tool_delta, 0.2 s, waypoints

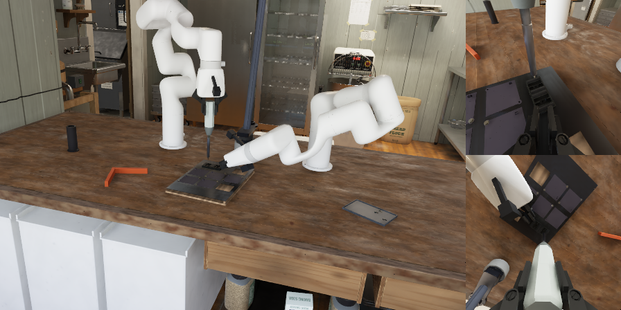R -69 350 1440, 1 100 0, -96 1 -29, 34. L 4 552 1393, -59 55 59, 70 0 71, 12. Camera 604, 2 35 94, 100 -5 0

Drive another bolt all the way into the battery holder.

R500500512500500500466 L494500502500500500500
